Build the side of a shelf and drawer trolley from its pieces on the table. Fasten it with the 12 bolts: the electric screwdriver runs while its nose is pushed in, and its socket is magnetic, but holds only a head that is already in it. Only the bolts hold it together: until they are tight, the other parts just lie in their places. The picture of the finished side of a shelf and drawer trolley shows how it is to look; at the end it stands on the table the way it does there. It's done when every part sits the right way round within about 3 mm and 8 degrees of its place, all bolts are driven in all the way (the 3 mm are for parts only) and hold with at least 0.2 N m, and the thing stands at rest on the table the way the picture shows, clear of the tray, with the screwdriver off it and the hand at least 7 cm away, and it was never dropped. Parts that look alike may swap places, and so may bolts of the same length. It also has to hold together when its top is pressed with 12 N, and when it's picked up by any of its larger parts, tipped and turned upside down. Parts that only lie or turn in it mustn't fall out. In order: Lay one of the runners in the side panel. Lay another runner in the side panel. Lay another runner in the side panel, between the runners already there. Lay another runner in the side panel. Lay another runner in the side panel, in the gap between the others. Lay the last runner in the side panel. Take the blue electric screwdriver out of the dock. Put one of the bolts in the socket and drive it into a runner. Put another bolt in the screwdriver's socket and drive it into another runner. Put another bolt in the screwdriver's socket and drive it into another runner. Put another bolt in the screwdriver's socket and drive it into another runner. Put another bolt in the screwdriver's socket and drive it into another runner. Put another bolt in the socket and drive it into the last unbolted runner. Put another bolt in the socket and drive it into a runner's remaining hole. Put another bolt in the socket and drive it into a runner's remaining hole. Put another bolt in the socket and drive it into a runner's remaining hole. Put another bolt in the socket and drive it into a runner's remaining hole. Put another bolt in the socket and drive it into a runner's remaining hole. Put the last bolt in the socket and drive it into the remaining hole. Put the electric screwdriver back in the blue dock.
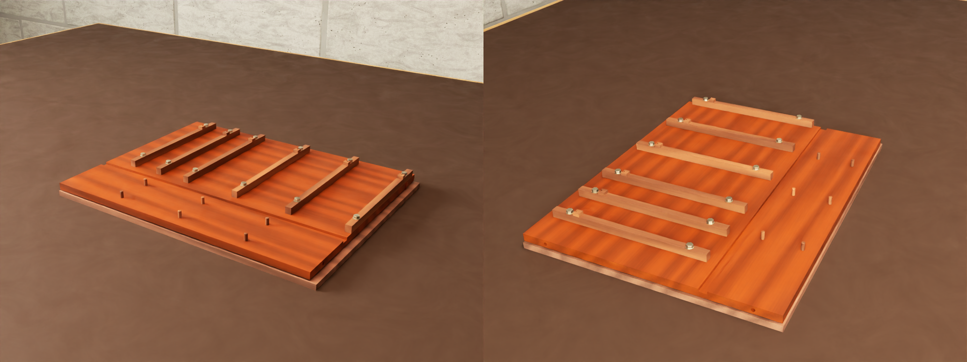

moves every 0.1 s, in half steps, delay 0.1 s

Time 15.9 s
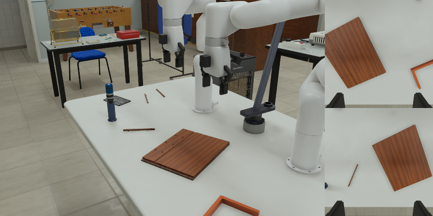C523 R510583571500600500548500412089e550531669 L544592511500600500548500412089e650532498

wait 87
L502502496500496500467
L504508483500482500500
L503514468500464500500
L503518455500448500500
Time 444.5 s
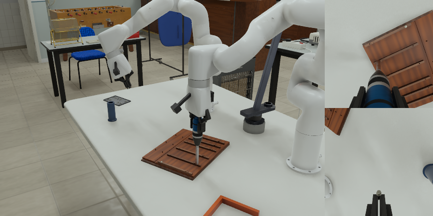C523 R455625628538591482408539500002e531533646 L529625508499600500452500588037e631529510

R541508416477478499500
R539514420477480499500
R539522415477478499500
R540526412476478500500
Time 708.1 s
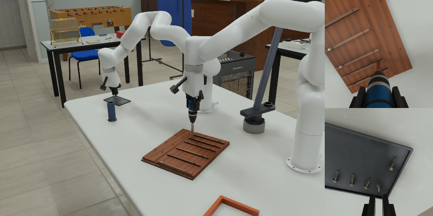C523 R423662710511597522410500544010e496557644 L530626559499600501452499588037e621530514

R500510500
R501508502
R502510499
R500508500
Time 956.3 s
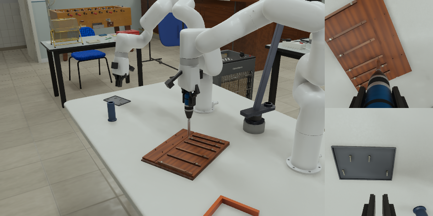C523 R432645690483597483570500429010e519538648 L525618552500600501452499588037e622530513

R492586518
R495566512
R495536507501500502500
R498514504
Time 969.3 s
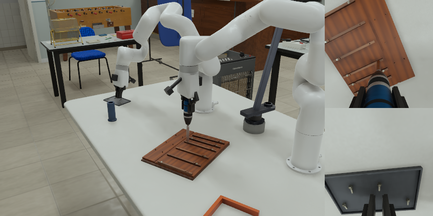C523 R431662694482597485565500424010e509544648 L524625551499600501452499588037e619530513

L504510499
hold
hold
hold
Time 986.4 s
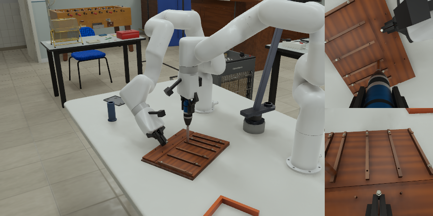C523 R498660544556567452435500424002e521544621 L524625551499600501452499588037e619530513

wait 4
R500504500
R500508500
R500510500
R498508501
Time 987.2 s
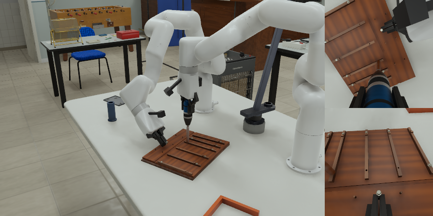C523 R498661544556567452435500424002e521545621 L524625551499600501452499588037e619530513

R498510501
R500512500
R500514500
hold
R501512502
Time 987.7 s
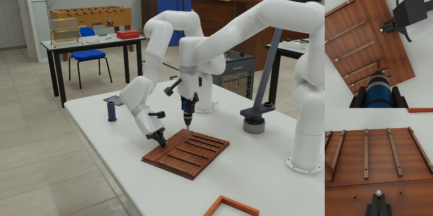C523 R497662544557566451435500424002e520545620 L524625551499600501452499588037e619530513

hold
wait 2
Re487504506
hold
R500510500 L498502501
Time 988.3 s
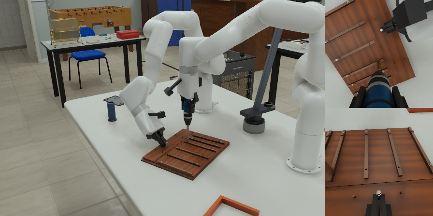C523 R497662544557567451435500424002e520545621 L524625551499600501452499588037e619530513

R500508500 L497496503
L494490502
L497480503
L496462501
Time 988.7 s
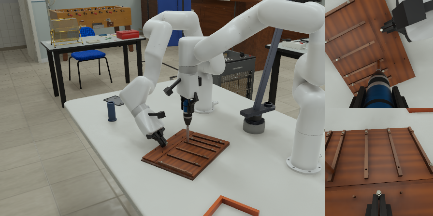C523 R497662544557567451435500424002e519545622 L524625551500600500452500588037e618531513

L497446500
L500456500
L500474500
hold
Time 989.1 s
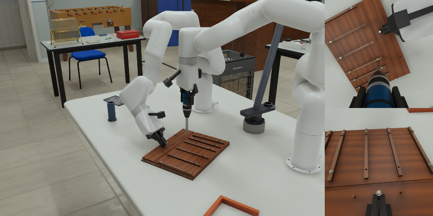C523 R497662544557567451435500424002e519545622 L523616551499600501452499588037e621530513

hold
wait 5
R500504500 L498496501
R498486501 L494480500
R498464501 L486458499
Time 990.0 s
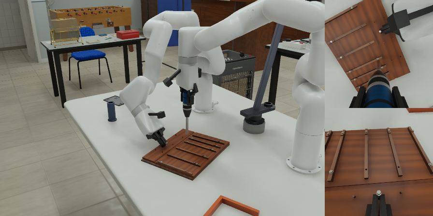C523 R498662544556567451435500424002e519545622 L523616551499600501452499588037e621530513

R491438505497500497500 L477432499
R482428513492500491500 L473420500
R463434527484500482500 L470412505
R454448535480498475500 L465412509
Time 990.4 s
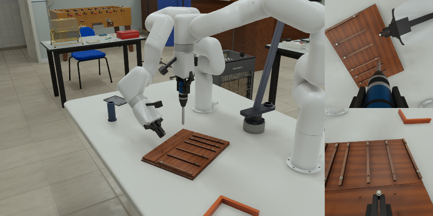C523 R495649546558563448434499425002e522541627 L518601551499600501452499588037e619530513

R449460539478500472500 L450428510
R450460537478500474500 L432444507499500498500
R460470527483500480500 L417468506
R475478517488498484500 L409482508
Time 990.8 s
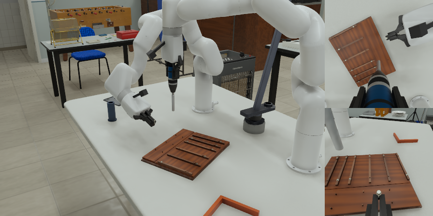C523 R485640554567544440434499425002e515544630 L507588553500600500452500588037e608533514

R488488508 L413502507
R495496504497500497500 L429518504
L452522503
L471520504
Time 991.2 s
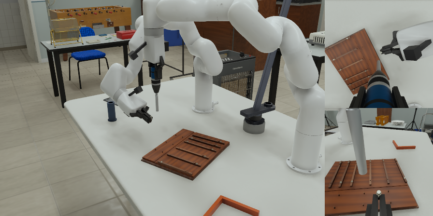C523 R482638555570538439434500425002e511546631 L490589554500600500452500588037e589543517

L489514502
hold
L500496500
hold
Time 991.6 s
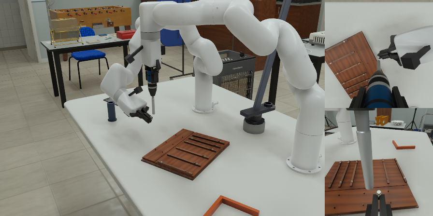C523 R482638555570538439434500425002e511546631 L488592555500600501452499588037e587545517

hold
hold
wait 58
L499498498
L492500494
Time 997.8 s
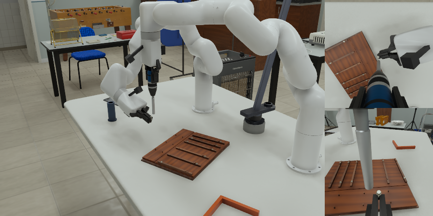C523 R482638555570538439434500425002e511546631 L488592555500600500452499588037e587545517

L487504488503500500500
L485504486
L491500492
R500498500 L497500500
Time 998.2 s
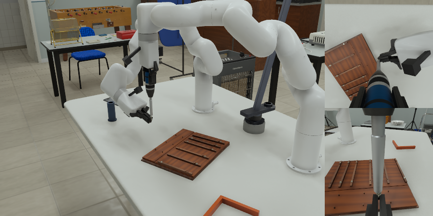C523 R482638555570538439434500425002e511546631 L485593552500600502452498588037e585546517

hold
hold
hold
hold
L500498500
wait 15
L498498501499500498500
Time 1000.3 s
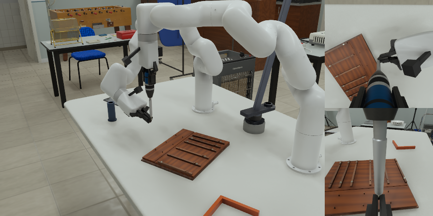C523 R482637555570538439434500425002e511546631 L485593552500600502452498588037e585547517

hold
hold
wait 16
L500500500
L500502500
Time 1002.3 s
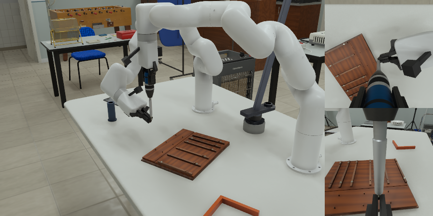C523 R482637555570538439434500425002e511546631 L485594553500600501452499588037e584548517

hold
L500500500500508500500
L500500500500524500500
L500500500500534500500
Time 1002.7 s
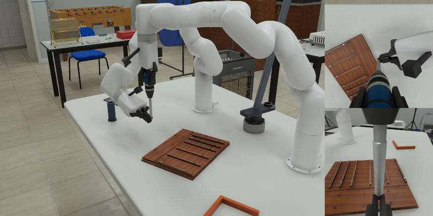C523 R482638555570538439434500425002e511546631 L485594553500600501454499589037e584548517

L500498500500538500500
L500498500500538500500
L500498500500538500500
L500498500500538500500
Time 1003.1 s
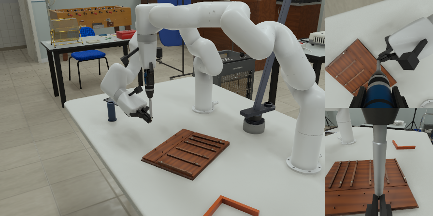C523 R482638555570538439434500425002e511546631 L485594553501600501480499598037e583548517

L500498500500538500500
L500498500500538500500
L500498500500538500500
L498496501500538500500
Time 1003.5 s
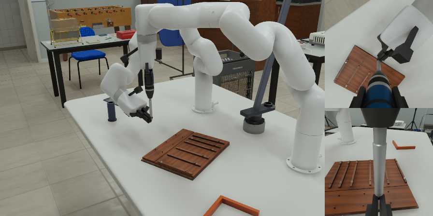C523 R482637555570538439434500425002e511546631 L485594553501600501508499600037e583548516

L498496501500538500500
L500496500500538500500
L500496500500538500500
L498496501500538500500
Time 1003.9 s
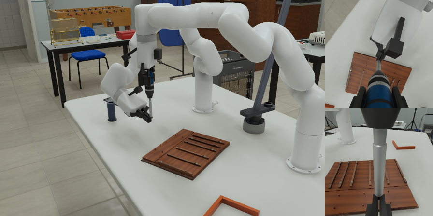C523 R482637555570538439434500425002e511546631 L485594553501600501540499592037e582549516

L498496501500538500500
L500496500500528500500
L500496500501514502500
hold
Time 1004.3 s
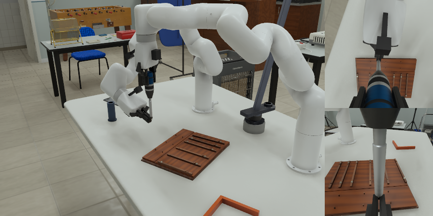C523 R482637555570537439434500425002e511546631 L484594553502600500559499581037e581550516

L500496500500500500500
hold
hold
L500496500
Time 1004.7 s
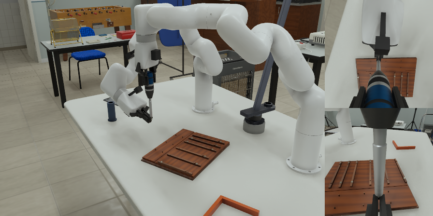C523 R482637555570537439434500425002e511546631 L484594553502600501560499580037e581550515

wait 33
L500498500
hold
hold
hold
hold
hold
hold
hold
Le507494508
hold
R500502500500500500514
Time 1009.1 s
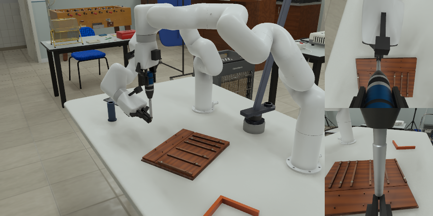C523 R482637555570538439434500425002e511546631 L484594553502600501560498580037e581550516

R500502500500500500504
hold
hold
hold
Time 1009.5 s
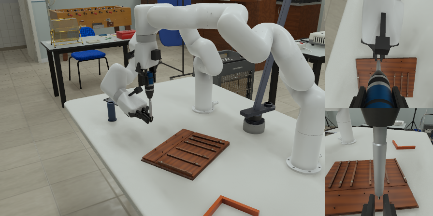C523 R482638555570537439434500425015e511546631 L484594553502600501560499580037e581550516

hold
hold
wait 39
R488492511
R471486525502500499500
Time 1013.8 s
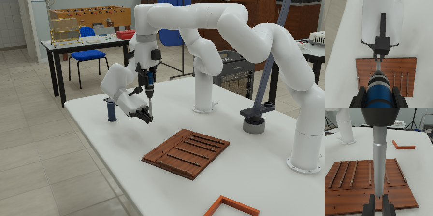C523 R482638555570538439434500425010e511546631 L484594553502600501560499580037e581550516

R458484543513508494500
R461488556528514486500
R467492559539522481500 L504500499500486500500
R474500558550526478500 L509502498500466500500
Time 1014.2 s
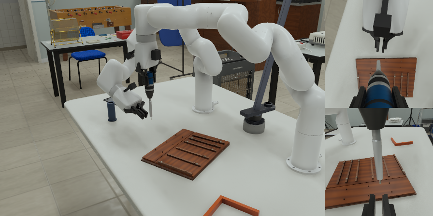C523 R475635563568540439431510429010e510546634 L484594553502600501560499580037e581550516

R481504554551530476500 L513504494498446501500
R480504555551532476500 L517506493498432501500
R480504555550534475500 L519504494500426503500
R481506554548536476500 L519504491500424500500
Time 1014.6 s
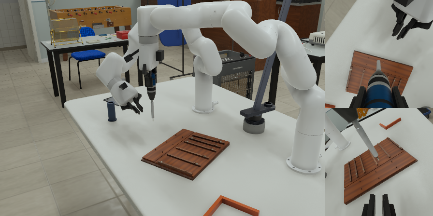C523 R470635576563551441422545455010e514542637 L487596552501600500528499596037e586546515

R480506555547538477500 L525508489500422500500
R477506555545538479500 L531512486500428500500
R480506553547540477500 L547518477501440502500
R477502552545542479500 L564526467500456500500
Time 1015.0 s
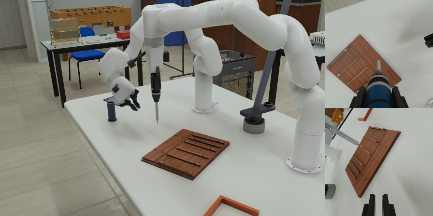C523 R466637587557560444426567496010e517540639 L492598550500600501473500596037e593541515

R478502554544544480500 L578534461500474500500
R478500554541546480500 L582540463500490500500
R480500553539548481500 L574548466
R483502553539548481500 L557556474
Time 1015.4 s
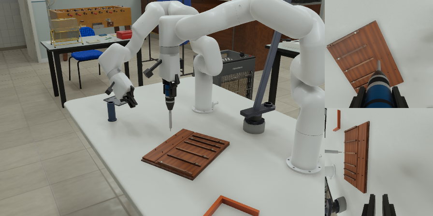C523 R461637599549569447444572541010e521538641 L507605543499600501453499588037e610532512

R478502554539548481500 L538554485499500498500
R477504555537550481500 L515540492
R478506557534552484500 L500520497
R480506555532552485500
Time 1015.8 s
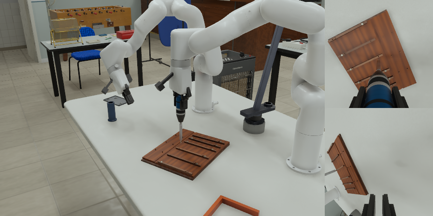C523 R457638610541577451475561575010e523536643 L516616539499600500452499588037e617531511

R480502553532552485500
R478502554532554485500
R480502555529556488500
R481504554526558487500
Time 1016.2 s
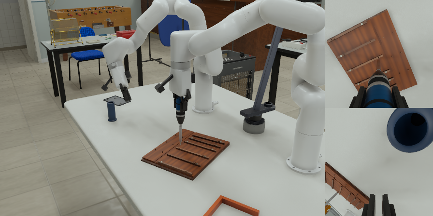C523 R452639622532584455514542589010e526535645 L515617539500600500453500588037e616531511

R481502554526558487500
R481502551523558487500
R478502554523558490500
R480504555520558490500
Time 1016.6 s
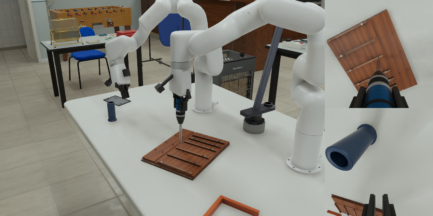C523 R448639634522589460555523580010e529533647 L515617539500600500453500588037e616531511

R481506554519560491500
R479506558517562493500e504498499
R480506555516562494500
R480508553515564492500
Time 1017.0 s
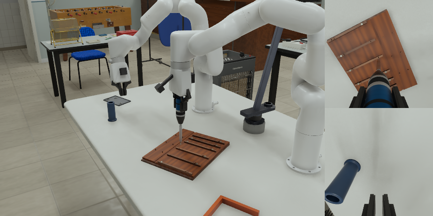C523 R444640646511593465586508550010e530533648 L515617539500600500453500588037e616531511

R478508554513564494500
R477506552510562496500
R478504554509562498500
R478504554509564498500
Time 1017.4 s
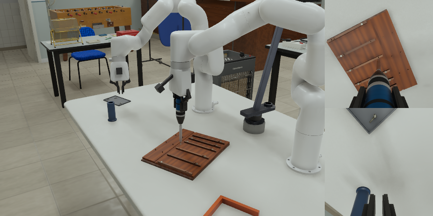C523 R439642657501596471600501506010e529533648 L515617539500600500453500588037e616531511

R480504555506564498500
R481504557504564499500
R481522560503560500500
R483548550501548502500
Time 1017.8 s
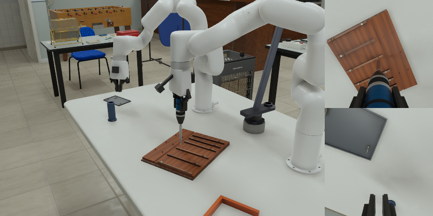C523 R435642669490597478591500459010e528534648 L515617539500600500453500588037e616531511

R486572539501532502500
R487580525
R492572512498502501500
R495552510
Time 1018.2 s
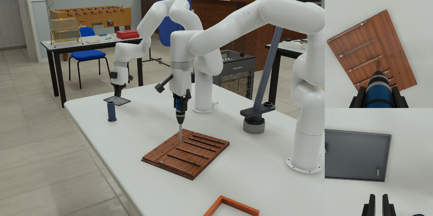C523 R432655678485597481579500438010e517539645 L515617539500600500453500588037e616531511

R497526505
hold
R500500500501500502500 L500498500
hold
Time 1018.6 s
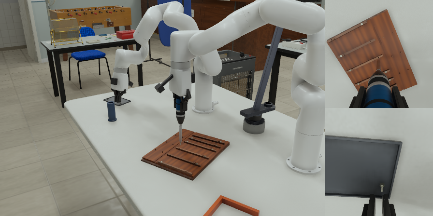C523 R431662679485597480579500438010e512542644 L515617539500600500453500588037e616531511

hold
hold
R500500500
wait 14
L496502498
L492506494
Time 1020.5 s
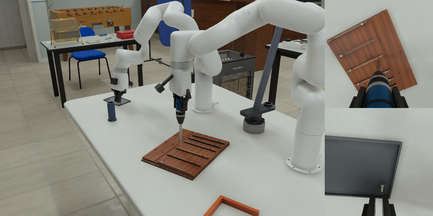C523 R431662679484597481579501438010e512542644 L515617539500600500453500588037e616531511

L492510494
L495510497
L498508501
L501506502
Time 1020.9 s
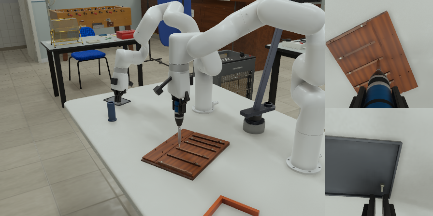C523 R431662679484597481579501438010e512542644 L514620538500600500453500588037e615531511

hold
hold
hold
hold
hold
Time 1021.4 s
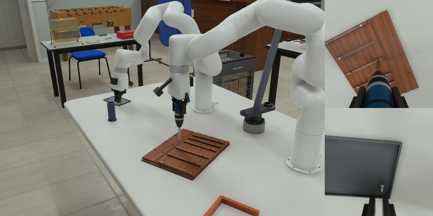C523 R431662679484597481579501438010e512542644 L514621538500600500453500588037e614531511

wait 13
L500500500
L500502500
L502504499
L500502500
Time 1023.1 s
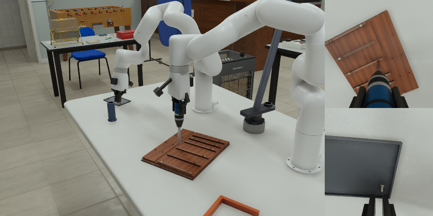C523 R431662679484597481579501438010e512542644 L514621538500600500453500588037e614531511

L500502500
L500502500
L500502500
L500502500
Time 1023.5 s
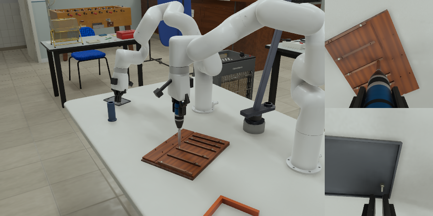C523 R431662679484597481579501438010e512542644 L514622538500600500453500588037e614531511

L500504500
L500504500
L500502500
L500500500
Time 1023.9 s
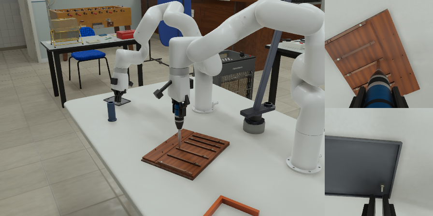C523 R431662679484597481579501438010e512542644 L514623538500600500453500588037e614531511

L500502500
L500502500
L500498500
hold
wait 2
